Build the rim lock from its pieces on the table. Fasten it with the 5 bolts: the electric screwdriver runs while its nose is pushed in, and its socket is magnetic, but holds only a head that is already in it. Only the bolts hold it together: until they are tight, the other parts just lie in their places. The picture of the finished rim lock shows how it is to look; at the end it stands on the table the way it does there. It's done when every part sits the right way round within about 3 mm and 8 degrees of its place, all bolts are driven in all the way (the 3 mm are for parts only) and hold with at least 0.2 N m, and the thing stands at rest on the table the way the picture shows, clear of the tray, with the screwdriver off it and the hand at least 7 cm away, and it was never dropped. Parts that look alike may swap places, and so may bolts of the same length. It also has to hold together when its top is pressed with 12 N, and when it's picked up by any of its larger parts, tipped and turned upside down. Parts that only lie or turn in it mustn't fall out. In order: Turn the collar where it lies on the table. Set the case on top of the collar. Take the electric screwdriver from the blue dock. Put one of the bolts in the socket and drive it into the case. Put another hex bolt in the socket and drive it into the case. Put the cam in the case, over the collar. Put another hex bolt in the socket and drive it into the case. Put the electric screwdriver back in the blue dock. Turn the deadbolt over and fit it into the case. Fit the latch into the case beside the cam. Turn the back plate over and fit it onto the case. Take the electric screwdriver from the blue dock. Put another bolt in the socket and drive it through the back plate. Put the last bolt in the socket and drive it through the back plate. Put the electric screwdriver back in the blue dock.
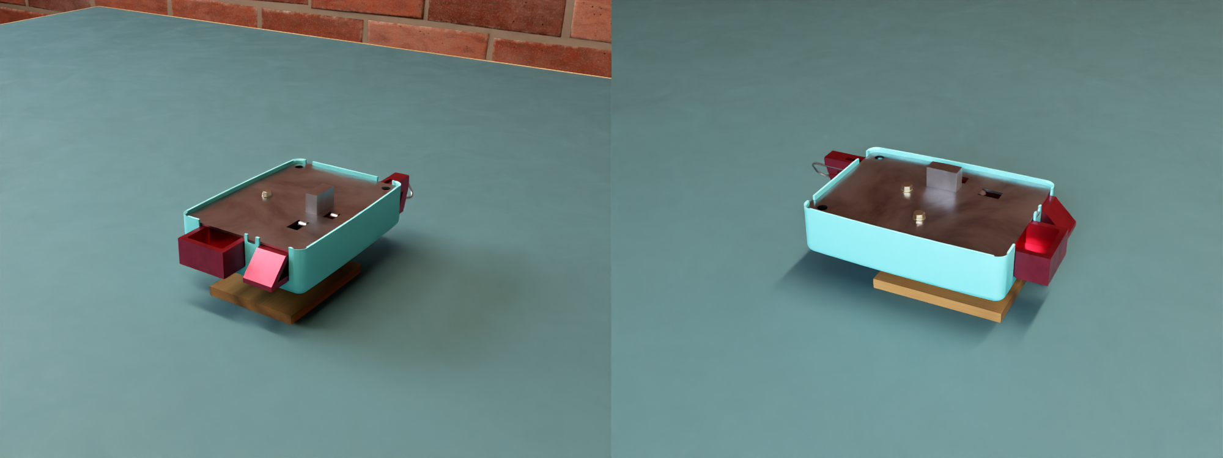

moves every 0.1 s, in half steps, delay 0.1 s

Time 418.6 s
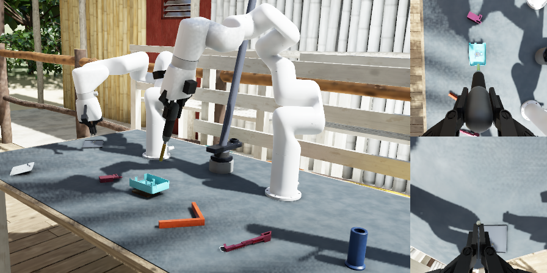C513 R378607708515598510401516495002e449532769 L473558567477594523561495579035e560503632

R546502402483478489500 L421512546520458511500
R543502405483478489500e445514499 L428510542516464510500
R543500402483478489500 L445506533511472508500
R543498399483478489500 L466502520507482507500
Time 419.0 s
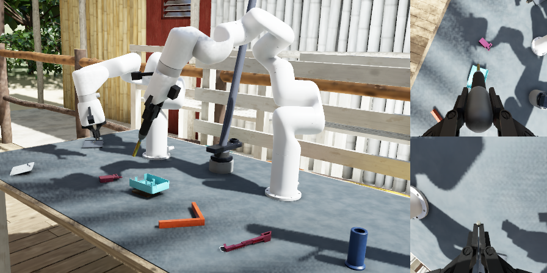C513 R387608687523597502406522476002e437534769 L456561578463589527534486593035e557505635

R543498402483478492500e428512482 L486500506504490504500
R540500408482478493500
R539502406480478492500
R540504405480480492500e428514468
